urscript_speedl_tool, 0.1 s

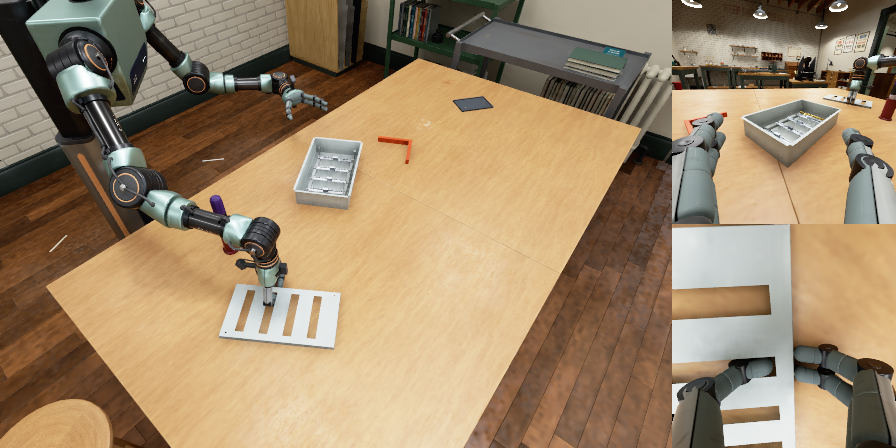R -172 877 587, 1 100 5, 11 -5 99, 20, tips 0 -20 130, 12 18 131, -12 18 131. L -113 747 1296, 52 5 -85, -85 1 -52, 126, tips 0 75 146, 12 -74 147, -12 -74 147. Base. Camera 877, -1 72 69, 100 1 0

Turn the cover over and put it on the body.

speedl(in_tool([0.000, 0.000, 0.000, 0.00, 0.00, 0.00]), a=5) # right
rq_move(227) # right
set_thumb([0.000, 0.000, 0.000]) # right
set_index([0.000, -0.012, 0.000]) # right
set_middle([0.000, -0.012, 0.000]) # right
speedl(in_tool([0.000, 0.000, 0.000, 0.00, 0.00, 0.00]), a=5) # left
rq_move(0) # left
set_thumb([0.000, 0.000, 0.000]) # left
set_index([0.000, 0.000, 0.000]) # left
set_middle([0.000, 0.000, 0.000]) # left
set_base([0.000, 0.000, 0.00])
